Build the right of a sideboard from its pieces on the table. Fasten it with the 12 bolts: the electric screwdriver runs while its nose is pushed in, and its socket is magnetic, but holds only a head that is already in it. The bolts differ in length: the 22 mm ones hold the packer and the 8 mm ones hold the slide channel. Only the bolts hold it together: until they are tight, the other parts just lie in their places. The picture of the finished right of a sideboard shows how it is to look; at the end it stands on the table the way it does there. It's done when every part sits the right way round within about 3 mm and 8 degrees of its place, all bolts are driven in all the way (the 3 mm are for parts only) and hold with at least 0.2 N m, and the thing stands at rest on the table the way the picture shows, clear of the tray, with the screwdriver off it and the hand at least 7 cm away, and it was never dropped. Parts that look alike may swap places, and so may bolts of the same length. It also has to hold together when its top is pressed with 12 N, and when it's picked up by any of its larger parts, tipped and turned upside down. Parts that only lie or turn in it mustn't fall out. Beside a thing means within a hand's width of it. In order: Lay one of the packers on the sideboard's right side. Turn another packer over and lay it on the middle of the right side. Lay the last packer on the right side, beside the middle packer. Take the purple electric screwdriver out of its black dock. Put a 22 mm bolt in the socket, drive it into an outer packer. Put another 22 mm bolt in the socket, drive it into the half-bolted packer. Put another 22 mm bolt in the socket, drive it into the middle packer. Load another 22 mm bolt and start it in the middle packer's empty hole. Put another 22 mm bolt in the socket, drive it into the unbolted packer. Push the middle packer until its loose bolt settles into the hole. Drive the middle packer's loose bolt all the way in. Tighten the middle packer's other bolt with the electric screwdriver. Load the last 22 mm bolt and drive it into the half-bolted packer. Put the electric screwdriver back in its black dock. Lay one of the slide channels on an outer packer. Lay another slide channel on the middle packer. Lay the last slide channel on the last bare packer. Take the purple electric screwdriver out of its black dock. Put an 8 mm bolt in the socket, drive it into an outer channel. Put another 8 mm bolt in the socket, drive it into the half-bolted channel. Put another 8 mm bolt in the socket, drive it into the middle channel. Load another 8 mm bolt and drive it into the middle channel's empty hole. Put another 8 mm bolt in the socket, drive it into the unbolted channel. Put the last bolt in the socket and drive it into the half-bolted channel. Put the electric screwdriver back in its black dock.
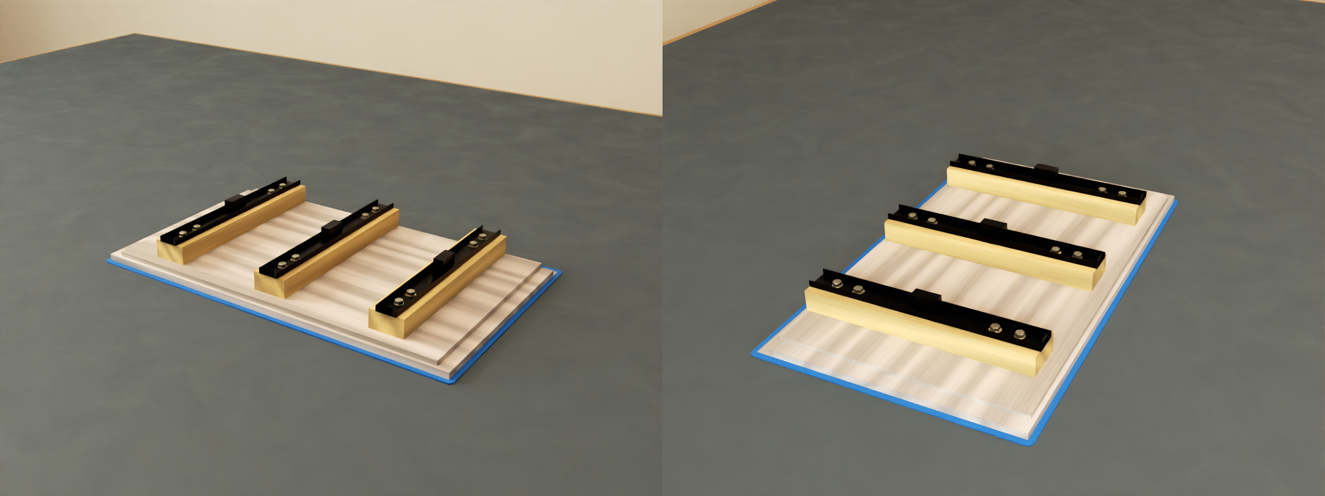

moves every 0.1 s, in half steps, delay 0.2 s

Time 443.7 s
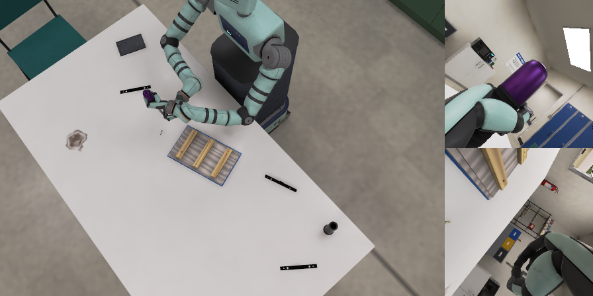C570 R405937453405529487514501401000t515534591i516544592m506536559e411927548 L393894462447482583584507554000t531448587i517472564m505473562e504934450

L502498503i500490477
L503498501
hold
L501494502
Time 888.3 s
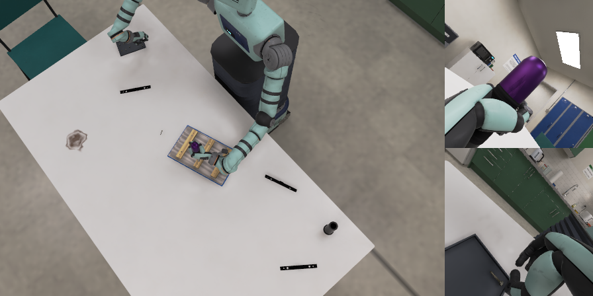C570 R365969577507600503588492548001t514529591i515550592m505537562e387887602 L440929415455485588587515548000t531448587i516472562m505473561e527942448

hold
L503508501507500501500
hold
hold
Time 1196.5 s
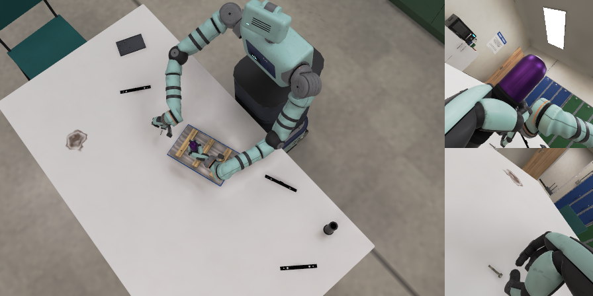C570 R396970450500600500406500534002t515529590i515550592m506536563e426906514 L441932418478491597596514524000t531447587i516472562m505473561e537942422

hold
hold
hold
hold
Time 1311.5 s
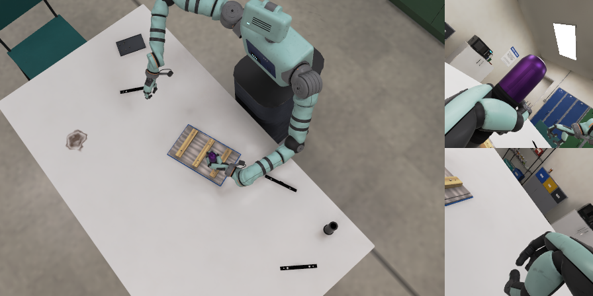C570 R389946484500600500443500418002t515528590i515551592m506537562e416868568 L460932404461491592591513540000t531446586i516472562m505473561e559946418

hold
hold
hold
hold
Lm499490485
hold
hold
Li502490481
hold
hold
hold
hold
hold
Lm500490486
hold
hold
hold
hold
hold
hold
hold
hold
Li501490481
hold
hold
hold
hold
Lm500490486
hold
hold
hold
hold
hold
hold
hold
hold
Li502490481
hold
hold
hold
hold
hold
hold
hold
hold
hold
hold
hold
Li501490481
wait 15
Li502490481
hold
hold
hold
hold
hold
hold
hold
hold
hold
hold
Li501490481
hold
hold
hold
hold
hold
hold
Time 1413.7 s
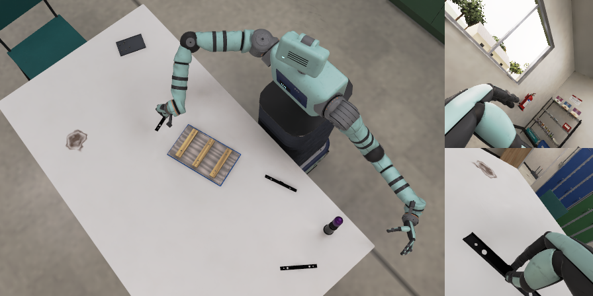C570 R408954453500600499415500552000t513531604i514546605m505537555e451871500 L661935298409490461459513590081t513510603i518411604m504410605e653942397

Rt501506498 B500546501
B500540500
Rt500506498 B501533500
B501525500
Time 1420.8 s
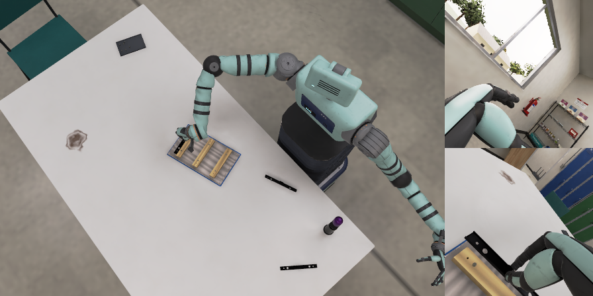C570 R429954428500600499414501552000t514531604i514546605m505537555e470871478 L682935273409490460459513590081t513510603i518411604m504410605e672942375

R506538506504500502500
R506540506502498503500
R503532505502500503500
R502524503
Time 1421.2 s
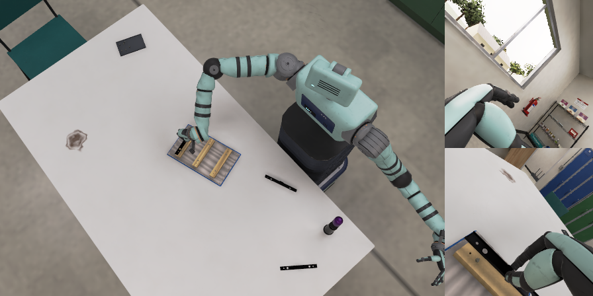C570 R430960429498600501414498552000t514531604i514546605m505537555e469876475 L682935273409490460459513590081t513510603i518411604m504410605e672942375

R502514503
R501506502
R501500502
hold
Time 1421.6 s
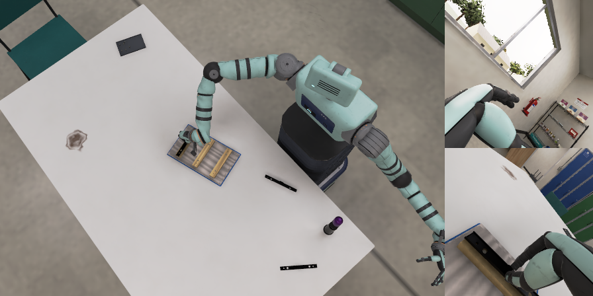C570 R430966429497600502415496552000t514531604i514546605m505537555e469878474 L682935273409490460459513590081t513510603i518411604m504410605e672942375

hold
hold
hold
hold
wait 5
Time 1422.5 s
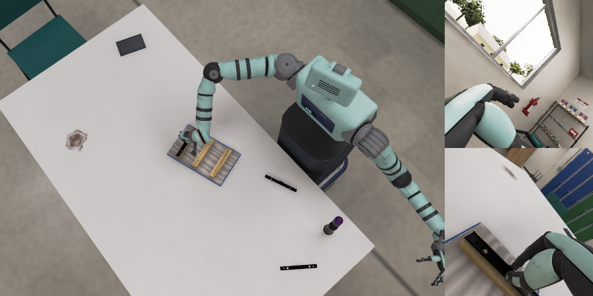C570 R430966429497600502415496552000t514531604i514546605m505537555e469878474 L682935273409490460459513590081t513510603i518411604m504410605e672942375

hold
hold
hold
hold
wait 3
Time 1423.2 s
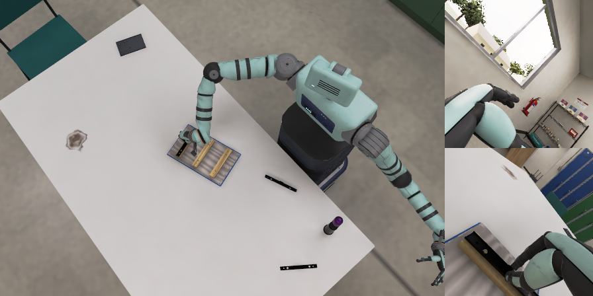C570 R430966429497600502415496552000t514531604i514546605m505537555e469878474 L682935273409490460459513590081t513510603i518411604m504410605e672942375

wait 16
R499498503498502501500
R499498503498504501500
R499500503
R501500502
R503500501
hold
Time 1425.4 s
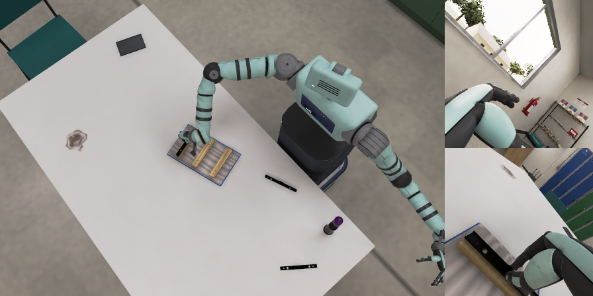C570 R430966429497600502415496553000t513531604i514546605m505537555e469879474 L682935273409490460459513590081t513510603i518411604m504410605e672942375

R502500503
R500500504
R497498502
hold
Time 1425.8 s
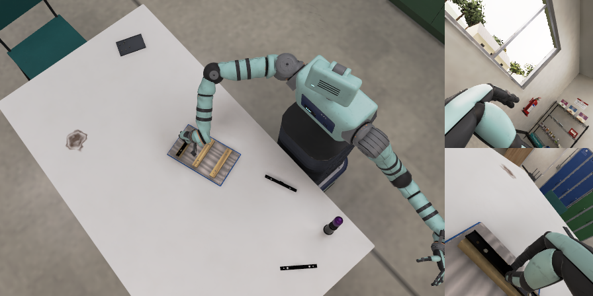C570 R430966429497600502415496553000t513531604i514546605m505537555e469879474 L682935273409490460459513590081t513510603i518411604m504410605e672942375

R500498500
R502498499
R503500501
R503500501
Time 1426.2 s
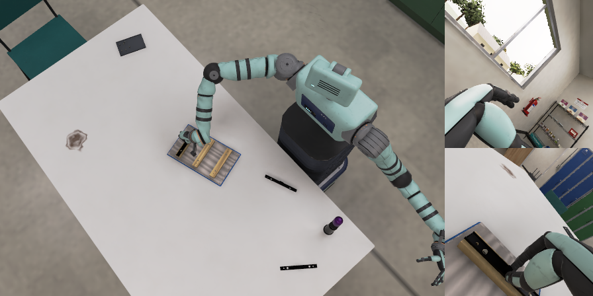C570 R430967429497600502415496553000t513531604i514546605m505537555e469879473 L682935273409490460459513590081t513510603i518411604m504410605e672942375

hold
R501502502
R498502504t502505499
hold
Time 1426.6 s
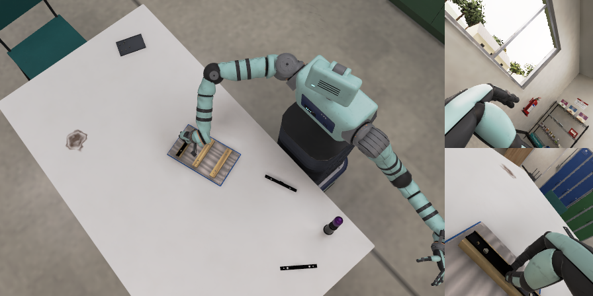C570 R430967429497600502415496553000t513531604i514547605m505537555e469879473 L682935273409490460459513590081t513510603i518411604m504410605e672942375

R498502504
Rt500506498
R502502503
hold
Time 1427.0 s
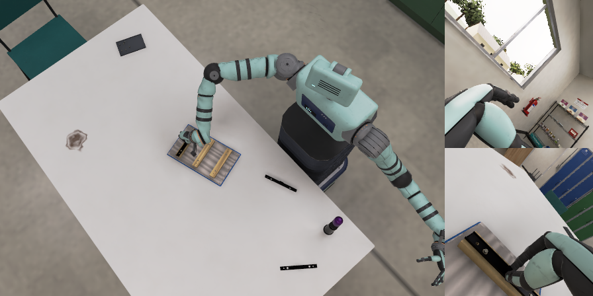C570 R430967429497600501415496553000t514532605i514545605m505537555e469880474 L682935273409490460459513590081t513510603i518411604m504410605e672942375

R500502500
hold
R501500502
Rt500504499i500496499m500500501
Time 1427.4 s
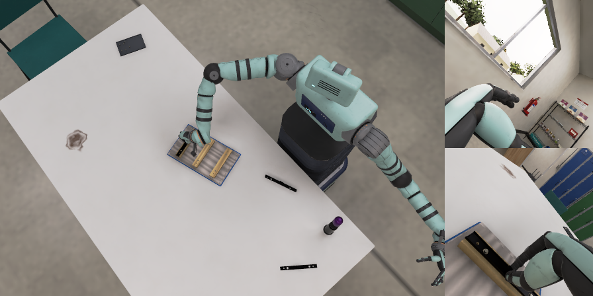C570 R430967429496600502416496553000t513532604i514546605m505537555e469880473 L682935273409490460459513590081t513510603i518411604m504410605e672942375

Rt500501500i500500499m500500503
Rt500496500i499504500m500499506
Rt500495500i499506500m500500506
R500500504i499505501
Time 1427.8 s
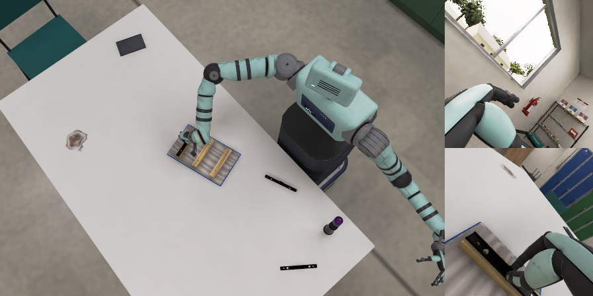C570 R430967429497600502415496553000t513532604i514546605m505537557e469879473 L682935273409490460459513590081t513510603i518411604m504410605e672942375

R499498503m500500502
hold
hold
hold
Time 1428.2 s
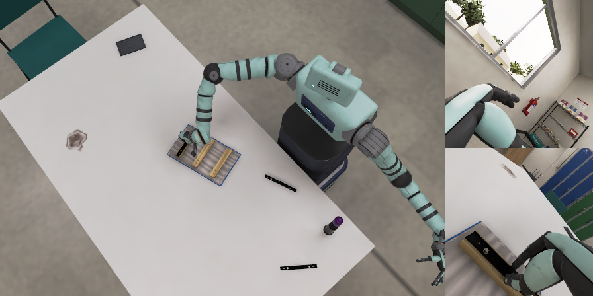C570 R430967429497600502415496553004t513527604i513552606m505536562e469880473 L682935273409490460459513590081t513510603i518411604m504410605e672942375

hold
hold
R501496502
R501494502
R501492502
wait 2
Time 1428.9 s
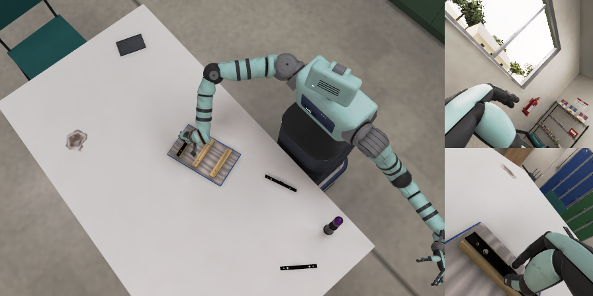C570 R430966429497600502415496553004t513527604i513552606m505536562e469879474 L682935273409490460459513590081t513510603i518411604m504410605e672942375

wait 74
R499494503t500498500i500501500
R499466503t500497500i500502500
R499432503
R499442503
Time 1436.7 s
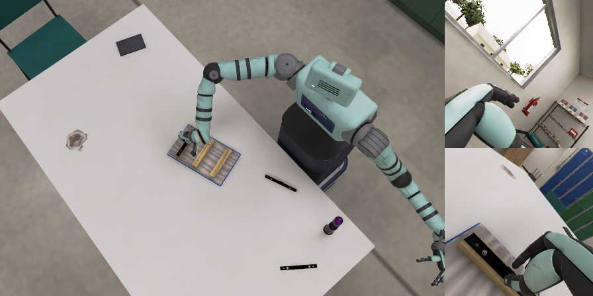C570 R430965429497600502415496553005t513526604i513553606m505536562e469879474 L682935273409490460459513590081t513510603i518411604m504410605e672942375

R501476502i500501500
hold
hold
R499498503
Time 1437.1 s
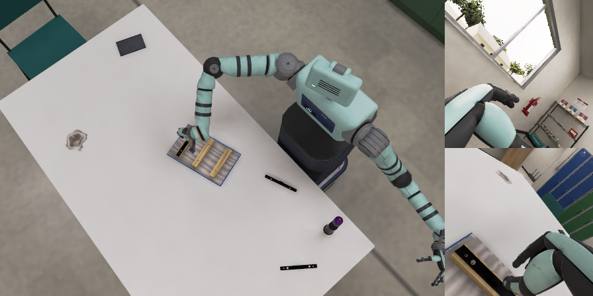C570 R430956429497600501415496553008t513525604i513554606m505536562e470873477 L682935273409490460459513590081t513510603i518411604m504410605e672942375

hold
hold
hold
hold
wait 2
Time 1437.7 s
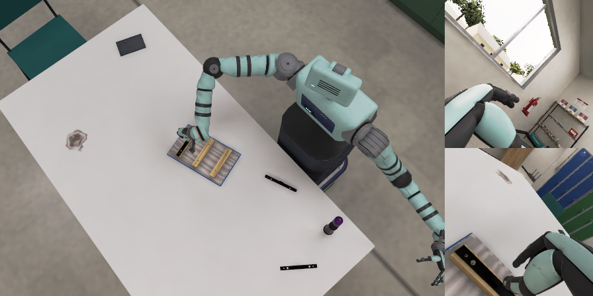C570 R429956429497600502415496553008t513525604i513555606m505536562e470873477 L682935273409490460459513590081t513510603i518411604m504410605e672942375

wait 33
B500501500
B500506500
B500516500
B501527500
B501536500
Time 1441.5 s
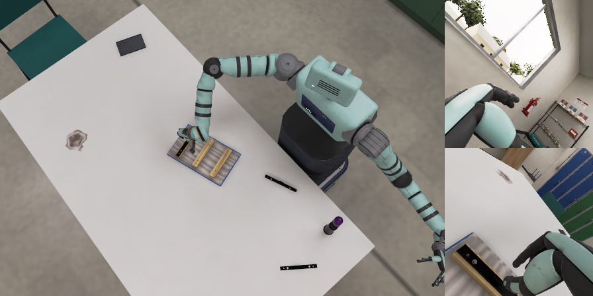C570 R431957427497600501415497553008t513525604i513555606m505536562e472873474 L683934272409490460459514590081t513510603i518411604m504410605e674942372

B501545500
B501553500
B501558499
B501562499
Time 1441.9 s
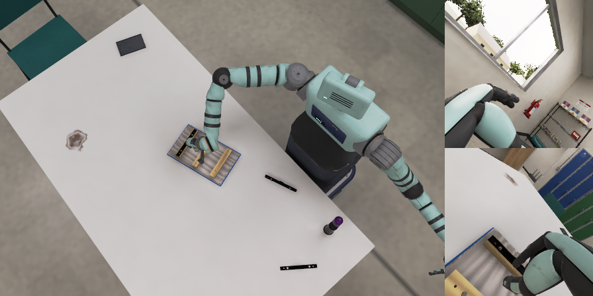C570 R444956412497600501415497553008t513525604i513555606m505536562e484873459 L696935256409490460459513590081t513510603i518411604m504410605e686942357

B502565500
B502565500
B501564500
B501561500
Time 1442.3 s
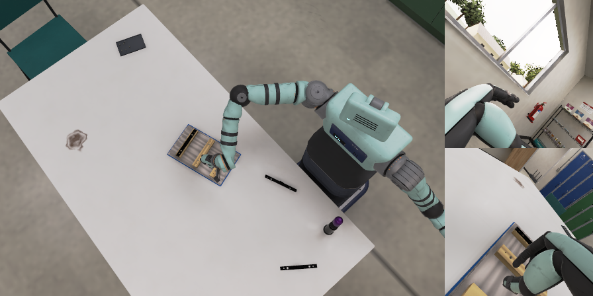C570 R460956393497600501416497553008t513525604i513555606m505536562e498873443 L712935237409490461459513590081t513510603i518411604m504410605e700942341

B501556500
B501549500
B501541499
B501532499
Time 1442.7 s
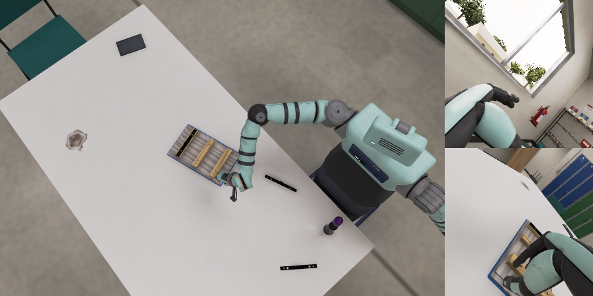C570 R479956370497600502416496553008t513525604i513555606m505536562e518873418 L731936214409489461459513590081t513510603i518411604m504410605e720942316

B501523500
B500512500
hold
hold
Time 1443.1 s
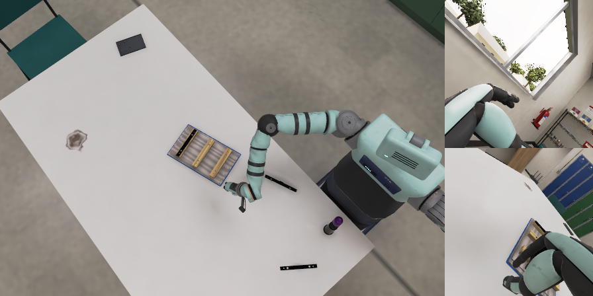C570 R485956362497600502416496554008t513525604i513555606m505536562e525873410 L737936205409490461460513591081t513510603i518411604m504410605e727942308

hold
hold
hold
hold
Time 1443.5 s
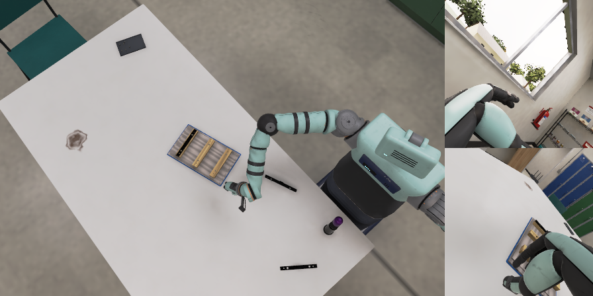C570 R485956363497600501416497554008t513525604i513555606m505536562e525873410 L737935206409490461460514591081t513510603i518411604m504410605e727942307

hold
hold
hold
hold
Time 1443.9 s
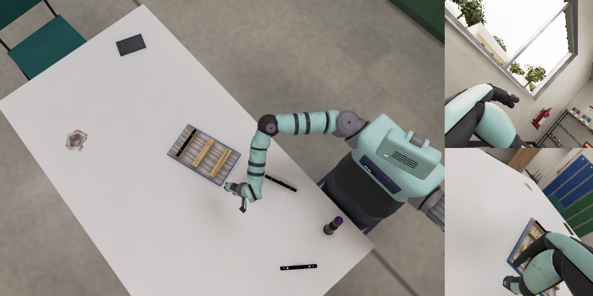C570 R485956363497600502416496554008t513525604i513555606m505536562e525873410 L737935206409490461460513591081t513510603i518411604m504410605e727942307

hold
hold
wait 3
R509498492500492500500
R526498476500480500500
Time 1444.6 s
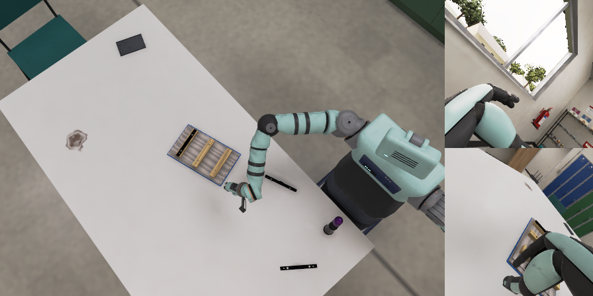C570 R485956363497600502416496554008t513525604i513555606m505536562e525873410 L737935206409490461460513591081t513510603i518411604m504410605e727942307

R544498457500466500500
R560500439500452500500
R568500429501446497500
R569498431501444497500
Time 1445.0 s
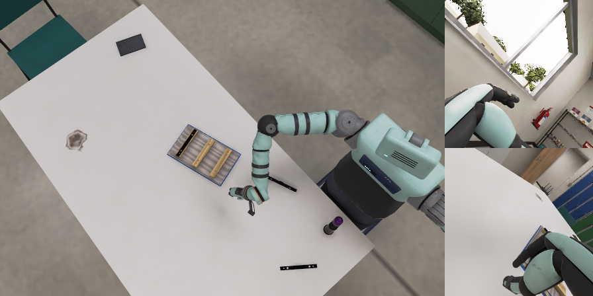C570 R494956353496600501405496531008t513525604i513555606m505536562e525873408 L737935206409490461460513591081t513510603i518411604m504410605e727942307

R570496433499442498500
R572498432499442498500i500499500e502500476
R572500432499444498500
R571500430499444498500
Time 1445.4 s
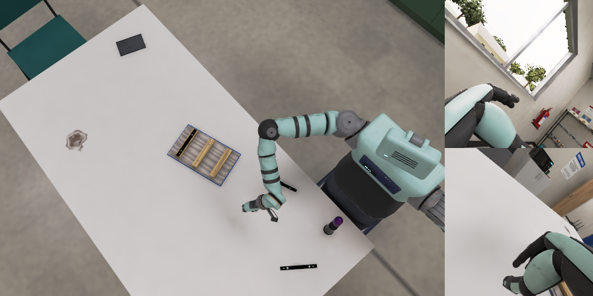C570 R510957337497600501401497487008t513524604i513554606m505536562e526874403 L737935206409490461460513591081t513510603i518411604m504410605e727942307

R571500430499442498500
R572500432499442498500e507508464
R572500432501442497500t500501500
R572498432501444497500
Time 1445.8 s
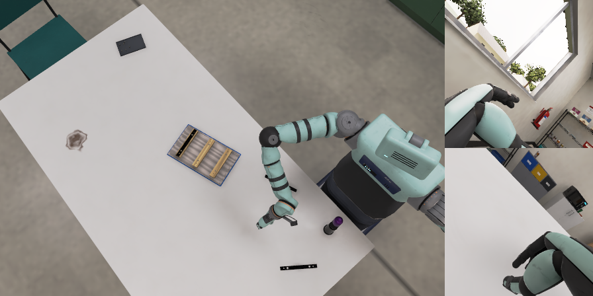C570 R526957321498600500416498446008t513524604i513554606m505536562e527875395 L737935206409490461460513591081t513510603i518411604m504410605e727942308

R572498432499444498500
R569500431499442498500i500499500e517506453
R569502431499442498500
R569502431499444498500
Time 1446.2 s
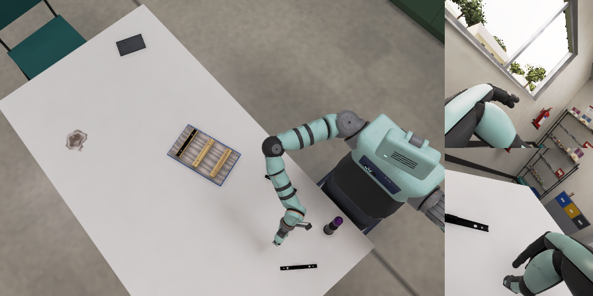C570 R542958305498600501447500415007t513525604i513554606m505536562e530877385 L737935206409490461460513591081t513510603i518411604m504410605e727942308

R570502428499444498500e534500437
R571500427498442497500
R561500438499450498500
R544498452499462498500
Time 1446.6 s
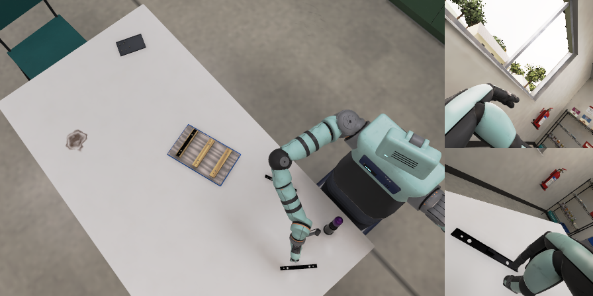C570 R556959291499600501483501401006t513525604i513553606m505536562e535877375 L737935206409490461460513591081t513510603i518411604m504410605e727942308

R525496472499478498500
R508496491497492499500
hold
hold
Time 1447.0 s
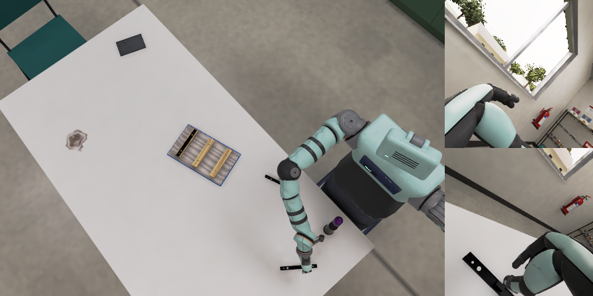C570 R564959282500600501508501400006t513525604i513553606m505536562e543876365 L737935206409490461460513591081t513510603i518411604m504410605e727942308

hold
hold
hold
hold
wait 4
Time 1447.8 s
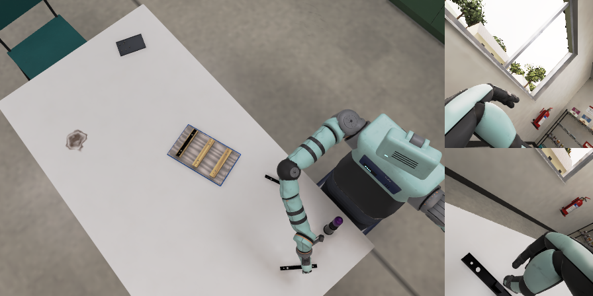C570 R564959282500600500508500400006t513525604i513553606m505536562e542877365 L737935206409490461460513591081t513510603i518411604m504410605e727942308

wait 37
R498502504
R488528502
R480552502e507540492
R480554502
R487542501
R494528501
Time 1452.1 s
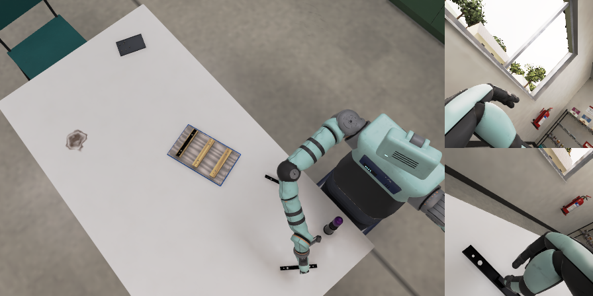C570 R561967282500600500508500400006t513525604i513553606m505536562e543883364 L737935206409490461460513591081t513510603i518411604m504410605e727942308

R498518501
R499508503
hold
hold
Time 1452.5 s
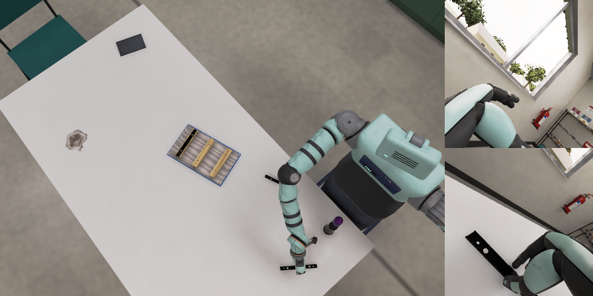C570 R560974281500600500508500400006t513525604i513553606m505536562e544888363 L737935206409490461460513591081t513510603i518411604m504410605e727942308

hold
Rt500503500i500496500
Rt500504500i501494500
Rt500504500i501494500
Rt500501500i500497499
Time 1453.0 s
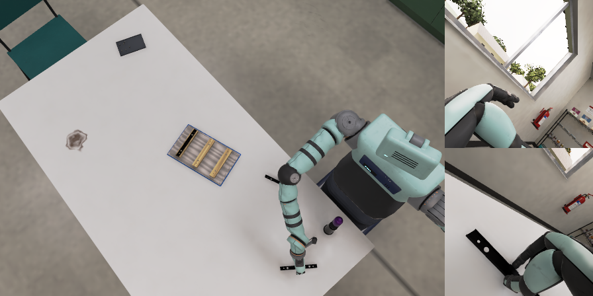C570 R560974281500600500508500400004t513527604i513551606m505536562e544888363 L737935206409490461460513591081t513510603i518411604m504410605e727942308

Rt500504499i501494498m500500499
Rt500505498i501493497m500500497
Rt500506498i501493498
Rm500500497
Rm500500497
hold
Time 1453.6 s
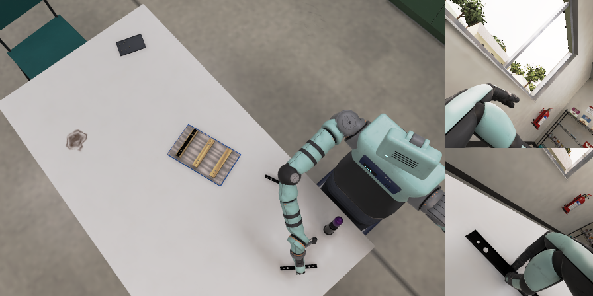C570 R560974281500600500508500400000t513530604i514547605m505536560e544888363 L737935206409490461460513591081t513510603i518411604m504410605e727942308

Rt501504499m500500497
hold
hold
Rm500501499
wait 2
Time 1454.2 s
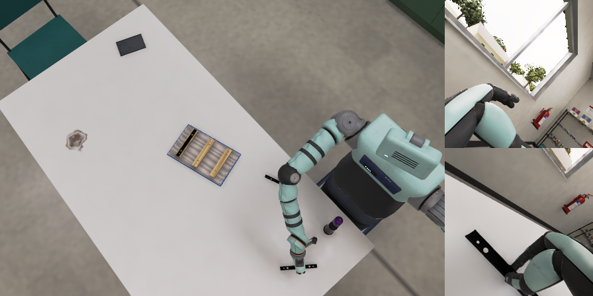C570 R560974281500600500508500400000t513530604i514546605m506538555e544888363 L737935206409490461460513591081t513510603i518411604m504410605e727942308

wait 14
Rt500504499
Ri501494498
hold
hold
hold
hold
hold
hold
hold
hold
hold
R500486504
R499466503
R491450512500506500500
R479446532500514500500
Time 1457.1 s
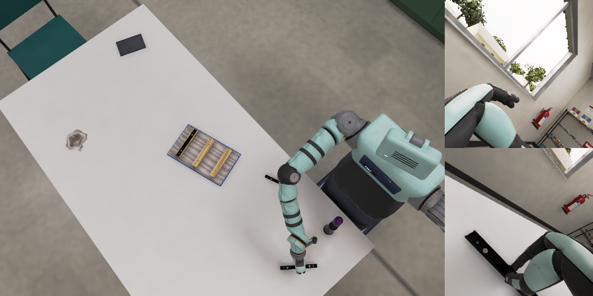C570 R559970281500600500508500400000t513529604i514546605m506538555e543885364 L737935206409490461460513591081t513510603i518411604m504410605e727942308

R462458554500522500500
R444478571500532500500
R433490581502536499500
R433494581501536497500
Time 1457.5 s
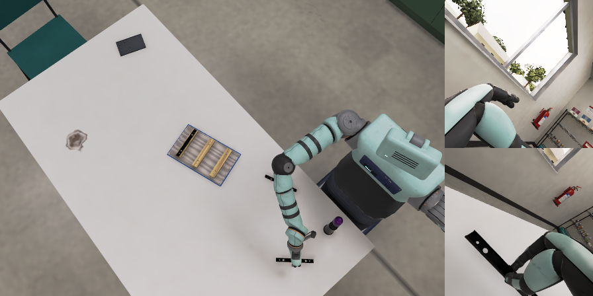C570 R553962290499600500494500400000t513529604i514546605m506538555e538879371 L737935206409489461460513591081t513510603i518411604m504410605e727942308

R433496581500538500500e470498572
R434494583501538502500t501505499
R435492585502538499500
R435494585502538499500
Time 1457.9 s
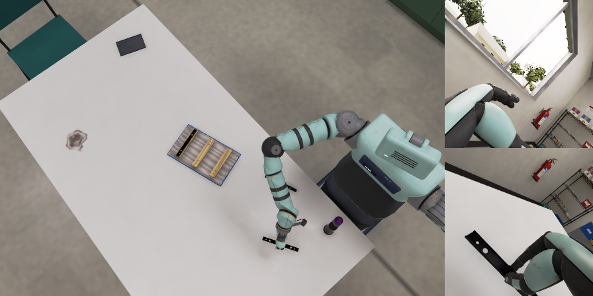C570 R536961310499600500463500407000t513529604i514546605m506538555e527879393 L737935206409490461460513591081t513510603i518411604m504410605e727942307

R435496585500538500500e489492566
R434496583500538500500
R433496581503538501500
R433494581503538501500
